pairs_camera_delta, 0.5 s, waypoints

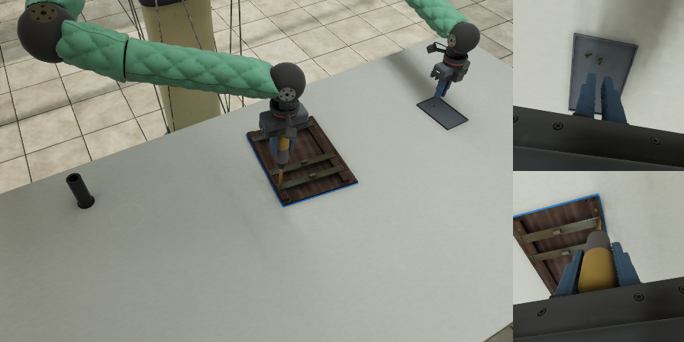R 67 -60 1078, 1 65 76, -94 27 -22, 35. L 620 -262 1401, 1 65 76, 90 -34 29, 9. Base. Camera 966, -1 -65 -76

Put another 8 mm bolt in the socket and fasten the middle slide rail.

R: position x=+0 y=+3 z=+3 rotation rx=+0.0 ry=+0.0 rz=+0.1 grip=-9 | L: position x=+1 y=+29 z=+36 grip=+1 | base forward=+0 left=+0 turn_left=+0.0
